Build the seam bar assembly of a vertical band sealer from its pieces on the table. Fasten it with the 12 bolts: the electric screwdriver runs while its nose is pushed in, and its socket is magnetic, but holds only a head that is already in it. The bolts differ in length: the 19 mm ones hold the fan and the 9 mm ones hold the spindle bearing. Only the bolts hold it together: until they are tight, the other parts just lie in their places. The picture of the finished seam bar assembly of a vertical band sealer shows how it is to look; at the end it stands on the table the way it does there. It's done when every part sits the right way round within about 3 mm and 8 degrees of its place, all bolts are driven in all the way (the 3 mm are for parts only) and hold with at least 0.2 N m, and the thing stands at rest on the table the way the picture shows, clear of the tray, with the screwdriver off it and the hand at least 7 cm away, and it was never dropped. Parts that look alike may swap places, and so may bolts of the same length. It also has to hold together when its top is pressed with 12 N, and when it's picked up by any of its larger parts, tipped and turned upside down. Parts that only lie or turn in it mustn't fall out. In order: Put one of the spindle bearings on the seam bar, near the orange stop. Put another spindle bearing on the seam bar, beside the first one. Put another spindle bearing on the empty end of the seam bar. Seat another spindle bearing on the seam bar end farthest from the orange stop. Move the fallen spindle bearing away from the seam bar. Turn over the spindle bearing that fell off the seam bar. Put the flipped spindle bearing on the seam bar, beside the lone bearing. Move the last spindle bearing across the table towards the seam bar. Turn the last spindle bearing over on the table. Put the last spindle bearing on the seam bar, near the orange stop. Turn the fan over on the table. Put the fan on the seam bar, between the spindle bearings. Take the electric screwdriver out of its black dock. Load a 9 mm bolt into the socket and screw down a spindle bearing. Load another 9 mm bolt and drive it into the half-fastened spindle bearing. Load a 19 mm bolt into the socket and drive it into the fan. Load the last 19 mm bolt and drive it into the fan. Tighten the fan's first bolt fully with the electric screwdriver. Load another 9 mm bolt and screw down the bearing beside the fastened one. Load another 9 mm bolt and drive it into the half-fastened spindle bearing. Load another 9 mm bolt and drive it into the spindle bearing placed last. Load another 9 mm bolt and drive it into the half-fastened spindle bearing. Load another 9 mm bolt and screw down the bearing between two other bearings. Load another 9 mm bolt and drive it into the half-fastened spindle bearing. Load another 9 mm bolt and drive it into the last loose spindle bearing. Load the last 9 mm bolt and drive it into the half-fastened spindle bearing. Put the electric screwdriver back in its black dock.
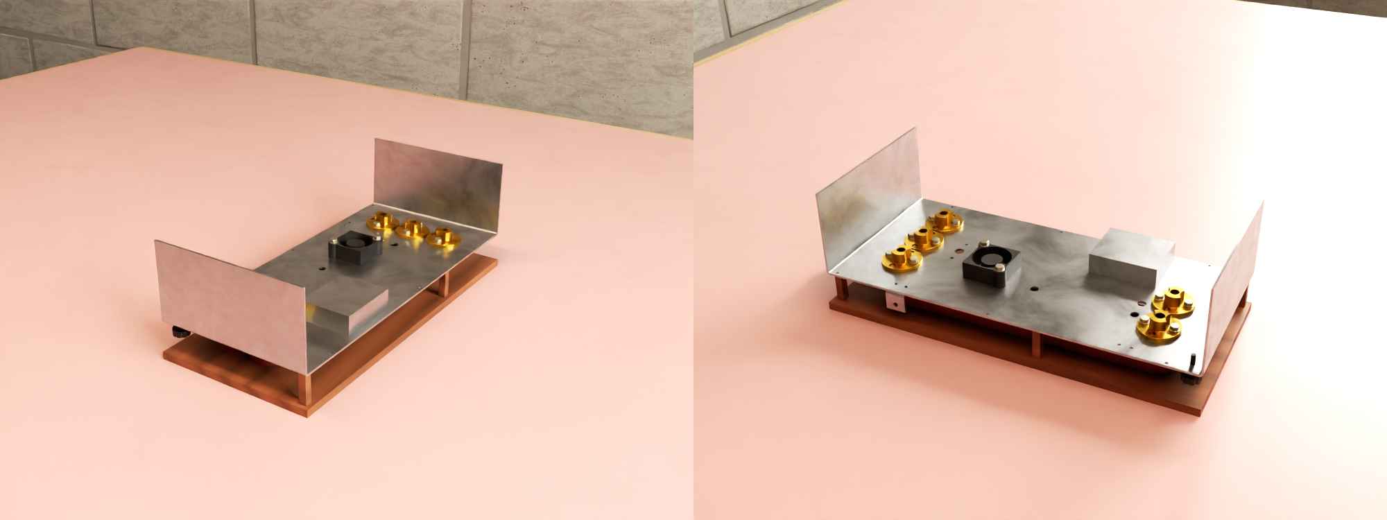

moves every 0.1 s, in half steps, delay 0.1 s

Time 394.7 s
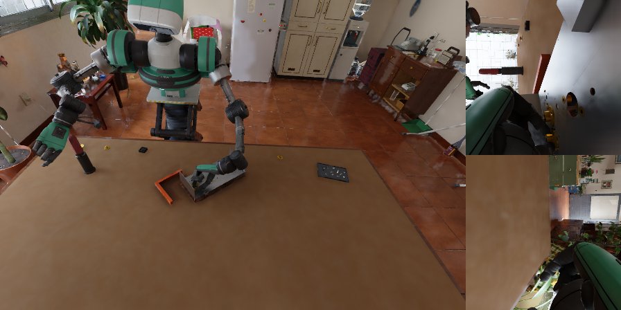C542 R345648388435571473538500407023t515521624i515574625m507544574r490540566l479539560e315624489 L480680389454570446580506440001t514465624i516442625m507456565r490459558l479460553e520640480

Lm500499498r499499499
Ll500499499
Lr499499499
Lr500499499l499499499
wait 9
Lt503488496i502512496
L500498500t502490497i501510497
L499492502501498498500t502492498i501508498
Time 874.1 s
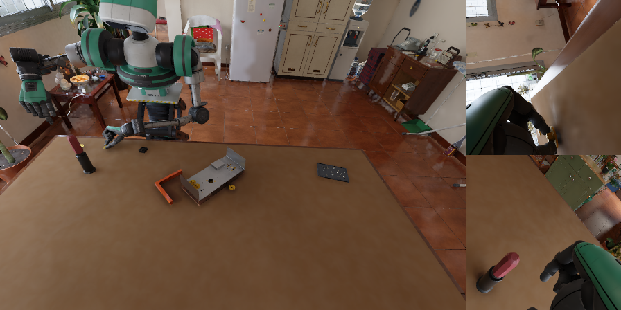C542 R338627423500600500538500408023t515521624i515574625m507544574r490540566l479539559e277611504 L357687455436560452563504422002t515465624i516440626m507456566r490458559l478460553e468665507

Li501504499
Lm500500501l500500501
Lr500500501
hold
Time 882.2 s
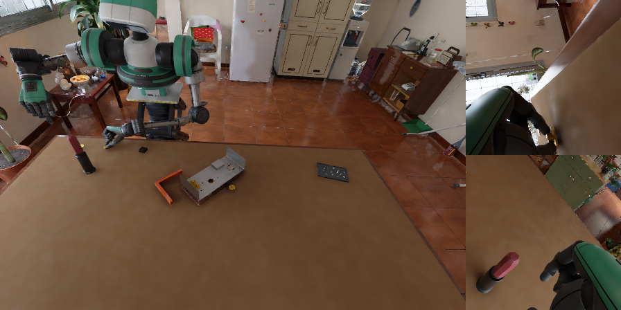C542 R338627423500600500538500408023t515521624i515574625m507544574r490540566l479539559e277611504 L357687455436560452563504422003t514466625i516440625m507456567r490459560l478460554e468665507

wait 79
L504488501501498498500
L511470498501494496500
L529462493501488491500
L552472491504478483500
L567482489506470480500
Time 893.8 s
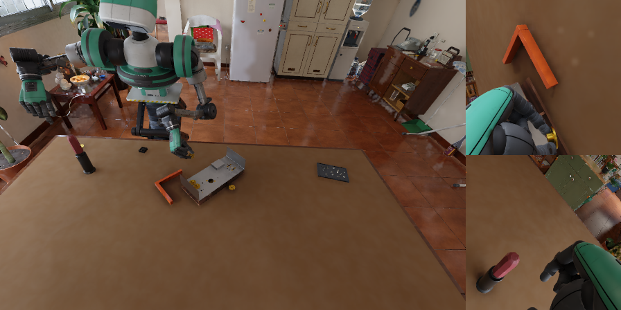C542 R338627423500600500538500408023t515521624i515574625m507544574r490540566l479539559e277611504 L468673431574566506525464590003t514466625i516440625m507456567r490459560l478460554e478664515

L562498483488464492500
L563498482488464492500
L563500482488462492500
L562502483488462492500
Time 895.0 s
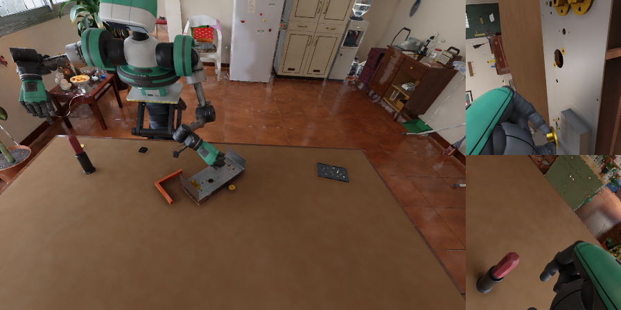C542 R338627423500600500538500408023t515521624i515574625m507544574r490540566l479539559e277611504 L505673424566561545451489587003t514466625i516440625m507456567r490459560l478460554e478661502

L555506486486468488500
L543514490488476492500
L522520496
L507522500498498499500
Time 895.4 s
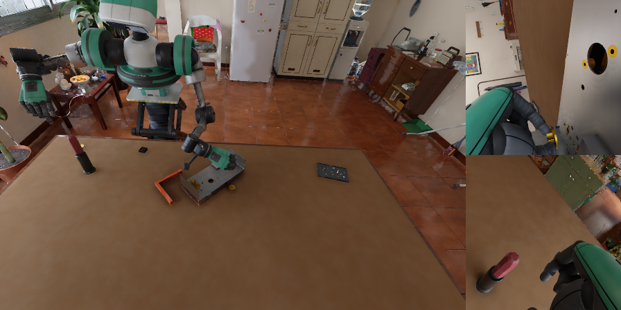C542 R338627423500600500538500408023t515521624i515574625m507544574r490540566l479539559e277611504 L517675421558561554430502572003t514466625i516440625m507456567r490459560l478460554e478659496

L502516501
L500508500
L500504500
L500504500
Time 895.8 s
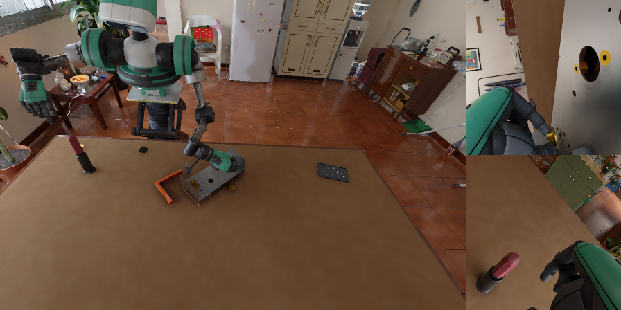C542 R338627423500600500538500408023t515521624i515574625m507544574r490540566l479539559e277611504 L518678421558561555430503571003t514466625i516440625m507456567r490459560l478460554e477659496

hold
hold
L499500502
hold
hold
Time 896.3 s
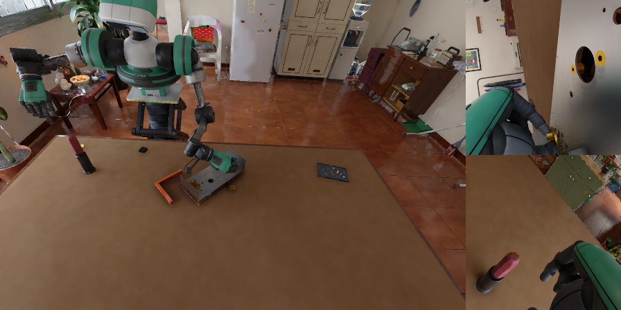C542 R338627423500600500538500408023t515521624i515574625m507544574r490540566l479539559e277611504 L518679421558561554430503571003t514466625i516440625m507456567r490459560l478460554e477659496

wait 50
Lt501495499
hold
hold
hold
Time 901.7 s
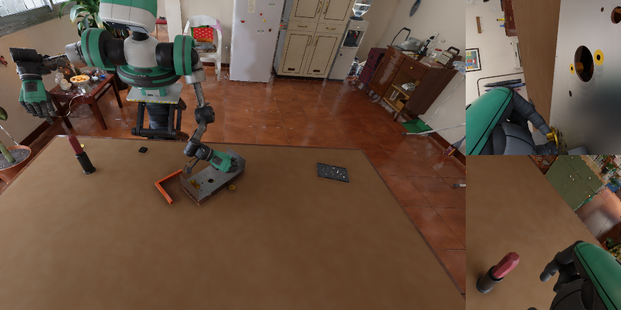C542 R338627423500600500538500408023t515521624i515574625m507544574r490540566l479539559e277611504 L518679421558561554430503571002t514465625i516440625m507456567r490459560l478460554e477659497

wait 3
L500500500498500499500
L498500499497498498500
hold
L497500498
hold
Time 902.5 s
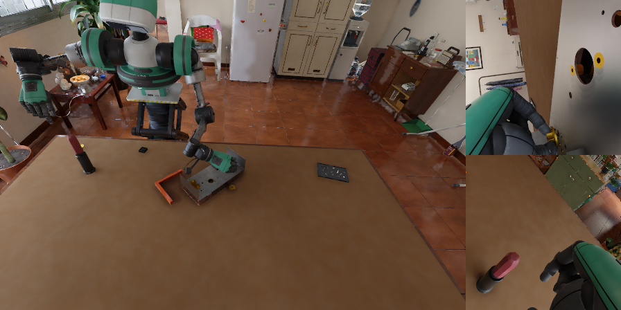C542 R338627423500600500538500408023t515521624i515574625m507544574r490540566l479539559e277611504 L518679421558561554429505570002t514465625i516440625m507456567r490459560l478460554e477659496

L498502499
L501504503
hold
hold
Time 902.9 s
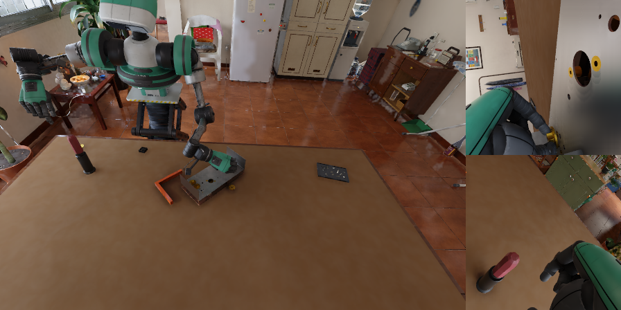C542 R338627423500600500538500408023t515521624i515574625m507544574r490540566l479539559e277611504 L518679421558561554429505570002t514465625i516440625m507456567r490459560l478460554e477659496

L500500500
L498500499
hold
L498500499t501496499m499500501
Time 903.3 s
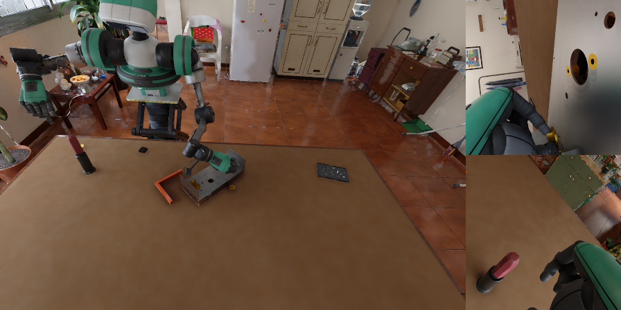C542 R338627423500600500538500408023t515521624i515574625m507544574r490540566l479539559e277611504 L518679421558561554429505570000t515464624i516442625m507456567r490459560l478460554e477660497

Li500502500
hold
L503506502
Lt500498500i500501500
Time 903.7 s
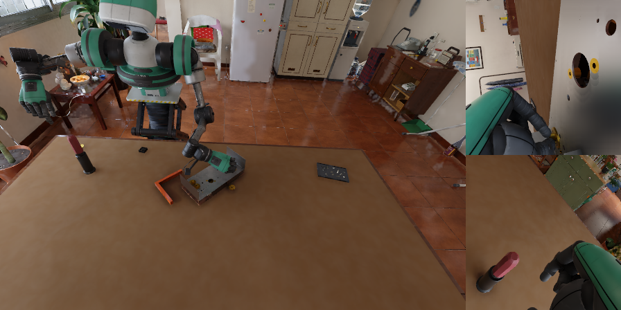C542 R338627423500600500538500408023t515521624i515574625m507544574r490540566l479539559e277611504 L517679421558561554429505570000t515461624i516444625m506456568r490459560l478460555e477659496

hold
Li500502499
Li500502499
hold
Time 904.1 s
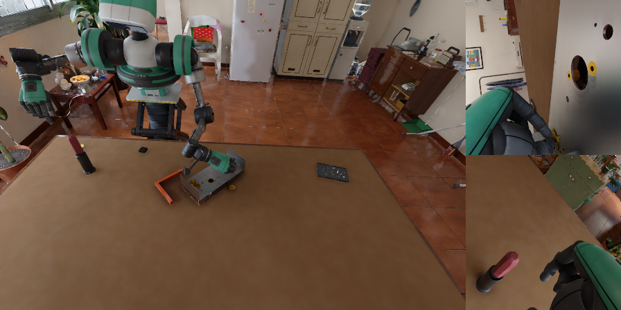C542 R338627423500600500538500408023t515521624i515574625m507544574r490540566l478539559e277611504 L517679420558561554429505570000t515459624i516445625m506456569r490459560l478460555e476659496

hold
hold
hold
hold
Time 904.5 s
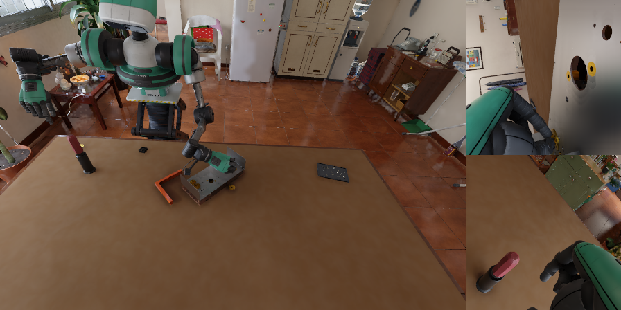C542 R338627423500600500538500408023t515521624i515574625m507544574r490540566l478539559e277611504 L517679420558561554429505570000t515459624i516446624m506456569r490459561l478460555e477659496

hold
hold
hold
hold
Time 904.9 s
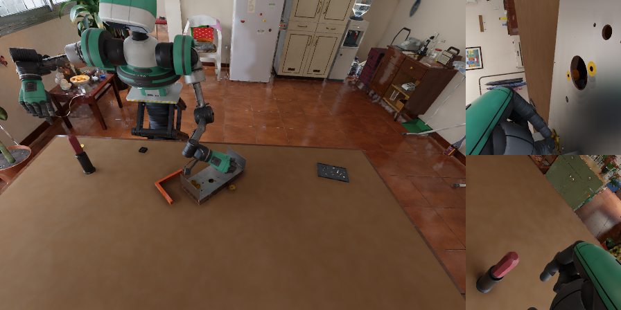C542 R338627423500600500538500408023t515521624i515574625m507544574r490540566l478539559e277611504 L517679421558561554429505570000t515459624i516446624m506456569r490459561l478460555e477659496

hold
hold
L505502503
hold
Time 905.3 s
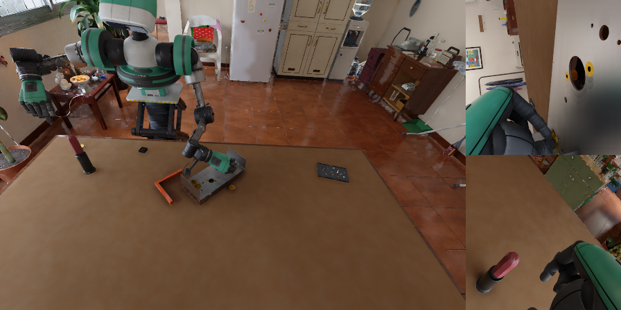C542 R338627423500600500538500408023t515521624i515574625m507544574r490540566l478539559e277611504 L517679421558561554429505570000t515459624i516446624m506456569r490459561l478460555e477659496

hold
hold
hold
hold
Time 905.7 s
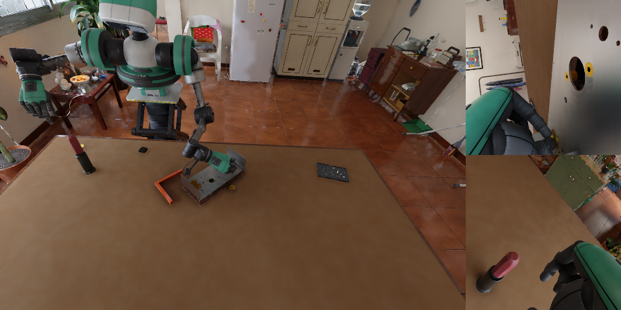C542 R338627423500600500538500408023t515521624i515574625m507544574r490540566l478539559e277611504 L517680421558561554429505570000t515459624i516446624m506456569r490459561l478460555e477659496

hold
hold
hold
hold
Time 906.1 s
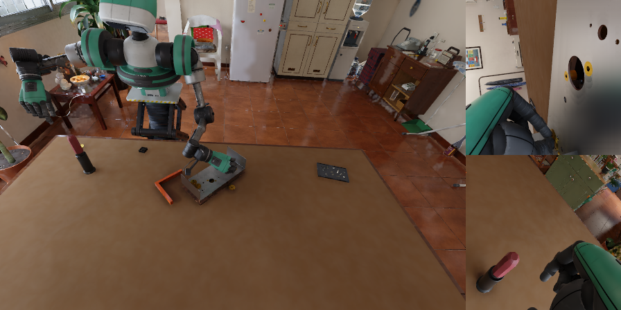C542 R338627423500600500538500408023t515521624i515574625m507544574r490540566l478539559e277611504 L517680421558561554429505570000t515459624i516446624m506456569r490459561l478460555e477659496

hold
hold
Lt500499500
hold
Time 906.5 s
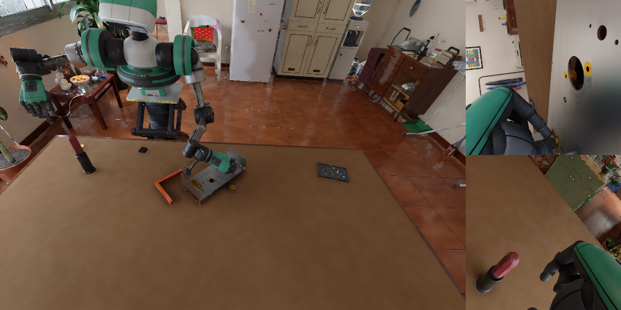C542 R338627423500600500538500408023t515521624i515574625m507544574r490540566l478539559e277611504 L517680421558561554429505570000t515459624i516446624m506456569r490459561l478460555e477659496

hold
hold
hold
hold
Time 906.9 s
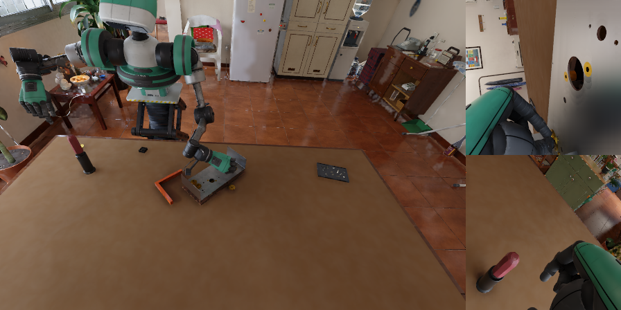C542 R338627423500600500538500408023t515521624i515574625m507544574r490540566l478539559e277611504 L517680421558561554429505570000t515458624i516446624m506456569r490459561l478460555e477659496

hold
hold
hold
hold
hold
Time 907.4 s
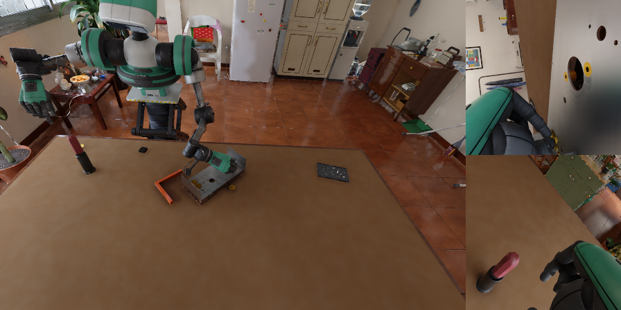C542 R338627423500600500538500408023t515521624i515574625m507544574r490540566l479539559e277611504 L517680421558561554429505570000t515458624i516446624m506456569r490459560l478460555e477659496

hold
hold
hold
hold
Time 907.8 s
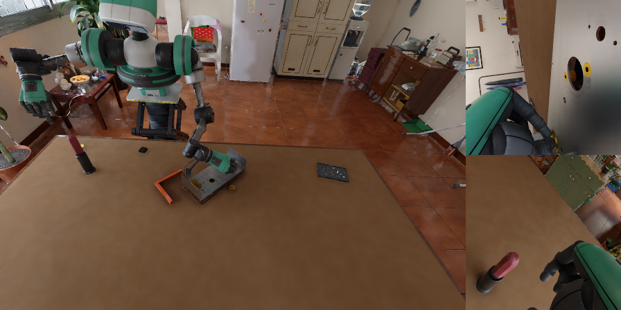C542 R338627423500600500538500408023t515521624i515574625m507544574r490540566l478539559e277611504 L517680421558561554429505570000t515459624i516446624m506456569r490459561l478460555e477659496

hold
hold
hold
Li500501500
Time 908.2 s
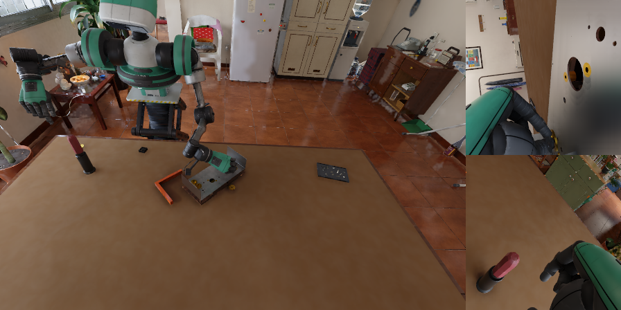C542 R338627423500600500538500408023t515521624i515574625m507544574r490540566l479539559e277611504 L517680421558561554429505570000t515458624i516446624m506456569r490459560l479460555e477659496

hold
hold
Li500501500
hold
hold
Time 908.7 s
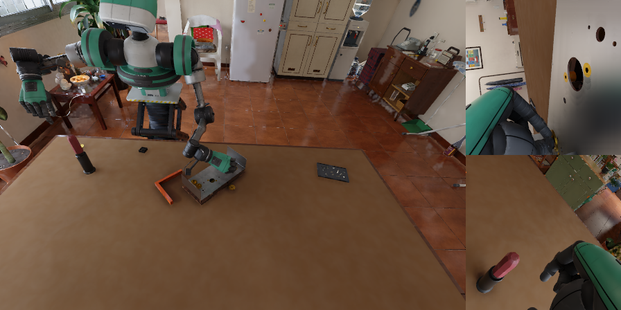C542 R338627423500600500538500408023t515521624i515574625m507544574r490540566l479539559e277611504 L517680421558561554429505570000t515459624i516446625m506456569r490459560l479460555e477659496

Lt500499500
Li500501500
hold
Lt500498499i500502499
Lt501496499i501504499
L502498501t502485494i502515494
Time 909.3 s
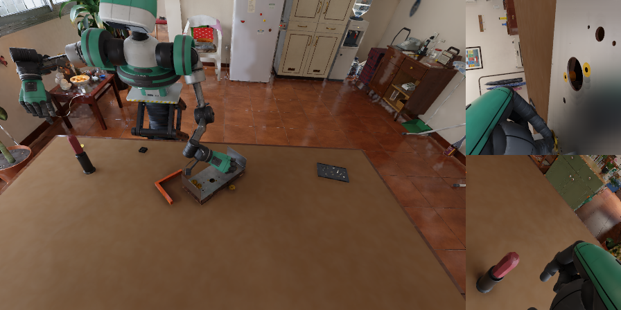C542 R338627423500600500538500408023t515521624i515574625m507544574r490540566l479539559e277611504 L517680421558561554429505570000t515458624i516447625m506456569r490459560l479460555e477659496

L501494503t504474487i505525487m500500498r500500499
L501488503t505468482i507531481m500500497r500499498l500499498
L502486504t506472484i506528483r500500498
L503480499t509484492i503516490m500500501r500501500l501500500
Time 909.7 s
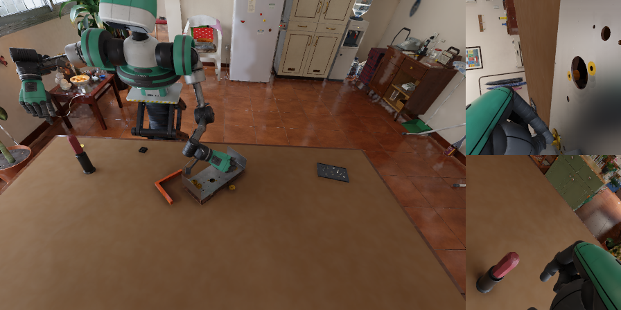C542 R338627423500600500538500408023t515521624i515574625m507544574r490540566l479539559e277611504 L517678421558561554429505570000t509447618i519460619m506455566r490458559l478459553e477659496

L501478498t507506502i499492503m500502504r500502503l501501504
L499480497t505520506i496479507m500500504r500501507l500501504
L498486499t505521506i497478507m500498504l500500503
Lt505519506i497480506m500500505l500501503
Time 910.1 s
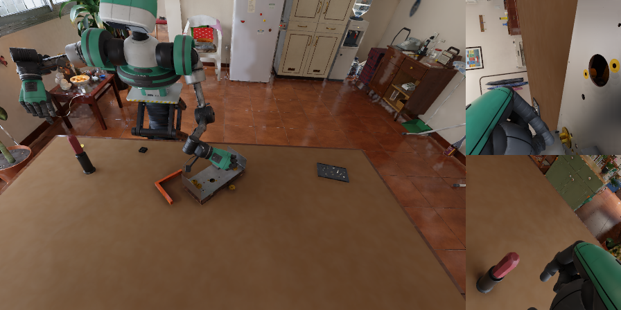C542 R338627423500600500538500408023t515521624i515574625m507544574r490540566l479539559e277611504 L518675421558561554429505570000t508452619i518455620m506456570r490460564l479460557e477659496

L500496500t507513504
Li499497500
hold
hold
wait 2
